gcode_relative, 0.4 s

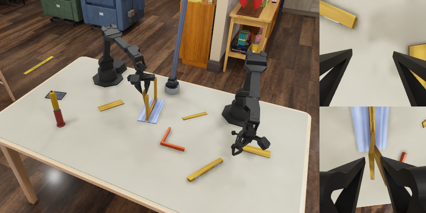R 313 -43 933, 8 18 -98, -20 96 16, 24. L 420 524 827, 6 -17 -98, -98 18 -9, 64. Camera 1441 582 1843, -71 -33 -62, -43 90 0

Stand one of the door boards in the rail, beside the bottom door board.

T2 G91 G1 X-19.3 Y73.8 Z-6.8 A8.7 B2.8 C12.7 S63.6
